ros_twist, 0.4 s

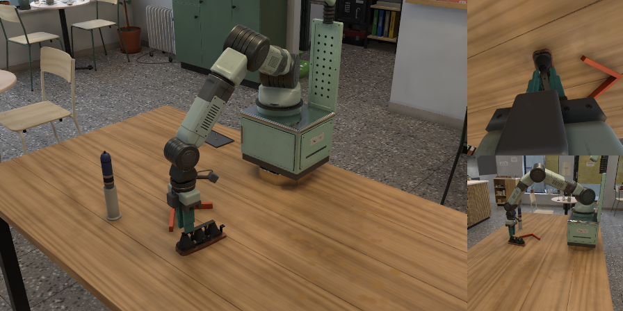R 535 71 77, 1 0 -100, -16 -99 0, 20. Camera 1294 986 883, -65 -62 -45, -69 73 -1

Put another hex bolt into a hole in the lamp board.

twist: {linear: {x: -0.062, y: -0.141, z: 0.075}, angular: {x: -0.04, y: -0.02, z: -0.15}}
gripper: {position: 0.020}
